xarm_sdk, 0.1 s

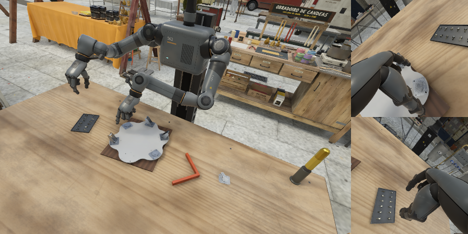R 561 -330 207, 0 1 -100, 100 0 0, 28, tips 17 16 123, 26 77 125, 6 44 75, -13 40 66. L 496 -102 83, -11 -8 -99, -99 7 10, 70, tips 17 12 122, 29 -105 124, 6 -44 75, -13 -40 67. Camera 1036 405 690, -72 -30 -63, -46 88 11
right.set_servo_cartesian([560.7, -329.5, 207.0, 179.9, -0.5, 89.8])
right.set_gripper_position(248)
right.move_thumb(16.6, 15.8, 123.3)
right.move_index(26.3, 76.9, 124.5)
right.move_middle(5.6, 43.6, 74.6)
right.move_ring(-13.1, 40.1, 66.3)
left.set_servo_cartesian([496.3, -101.7, 82.8, 174.0, -4.7, -93.3])
left.set_gripper_position(622)
left.move_thumb(17.1, 12.2, 121.9)
left.move_index(28.9, -104.9, 123.7)
left.move_middle(5.6, -44.1, 74.9)
left.move_ring(-13.1, -40.3, 66.8)

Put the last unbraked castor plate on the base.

right.set_servo_cartesian([560.7, -329.4, 207.0, 179.9, -0.5, 89.8])
right.set_gripper_position(249)
right.move_thumb(16.4, 16.3, 123.3)
right.move_index(25.9, 76.4, 124.5)
right.move_middle(5.6, 43.6, 74.7)
right.move_ring(-13.4, 40.9, 65.9)
left.set_servo_cartesian([496.4, -101.7, 83.2, 174.0, -4.7, -93.3])
left.set_gripper_position(620)
left.move_thumb(16.8, 11.9, 122.5)
left.move_index(28.8, -102.5, 124.9)
left.move_middle(5.6, -44.1, 74.6)
left.move_ring(-13.3, -40.2, 66.6)
